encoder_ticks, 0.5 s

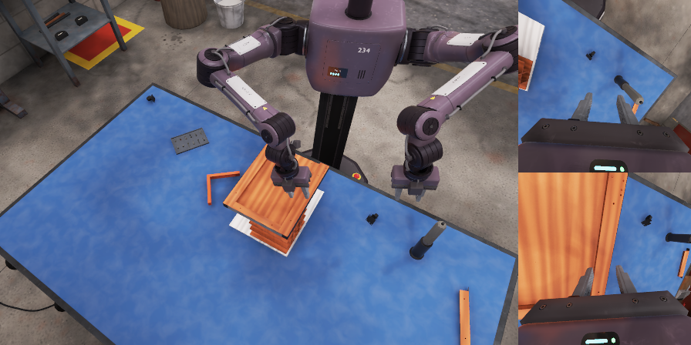R joints 102 39 -103 95 -67 17 154, 521 -105 217, 2 30 -95, 8 95 30, 41. L joints 130 26 -130 92 -77 31 -33, 524 204 298, -1 13 -99, -3 99 13, 45. Torso joints 732. Base. Camera 1103 -86 1186, -55 -14 -83, -19 98 -4
3206,2490,875,3131,1281,2239,3802,41,3524,2346,574,3090,1175,2398,1677,45,732,0,0,2048

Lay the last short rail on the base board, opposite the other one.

3206,2487,875,3128,1281,2239,3802,41,3523,2346,573,3088,1176,2398,1675,45,732,23,58,2047
